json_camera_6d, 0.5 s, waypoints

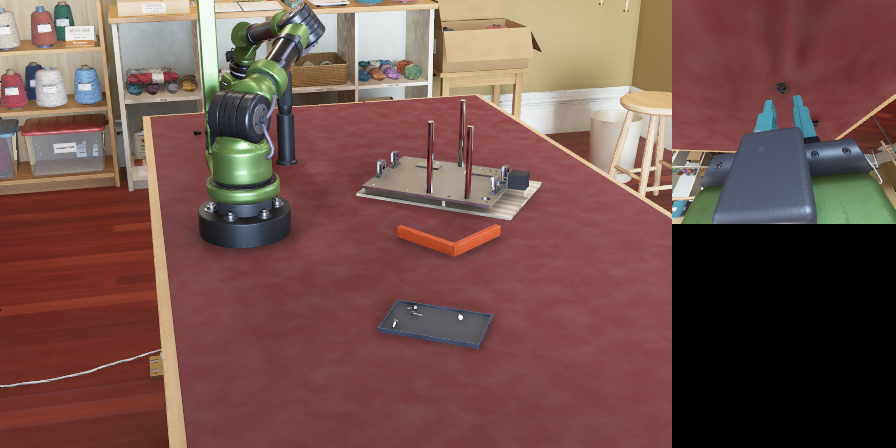R -237 -253 2170, -14 82 55, -80 23 -56, 26. Camera 617, -1 -93 -37
{"arm": {"position": [-0.237, -0.253, 2.170], "rotation": [0.587, 0.517, -0.623, -0.797, 0.233, -0.557], "gripper": 0.026}}

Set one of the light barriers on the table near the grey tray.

{"arm": {"position": [-0.242, -0.224, 2.192], "rotation": [0.580, 0.518, -0.629, -0.803, 0.230, -0.550], "gripper": 0.026}}
